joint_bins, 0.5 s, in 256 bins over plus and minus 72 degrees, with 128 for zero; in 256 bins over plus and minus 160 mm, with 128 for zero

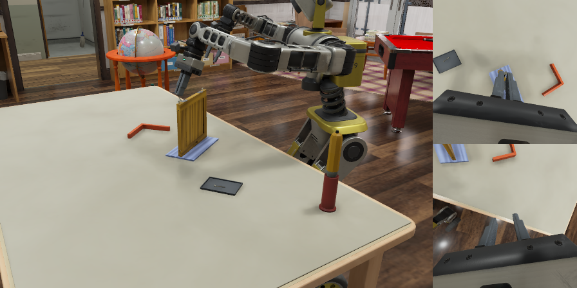R joints 103 83 -80 129 -93 89 -13, 388 -320 274, 42 0 -91, 78 -50 37, 34. L joints 97 22 -86 84 -109 95 -98, 562 108 244, 38 16 -91, 38 -92 0, 6. Torso joints 367. Base. Camera 653 1447 613, -15 -91 -39, -99 16 0

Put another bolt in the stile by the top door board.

128 128 128 128 128 128 128 78 127 129 127 128 127 126 128 0 128 128 128 128
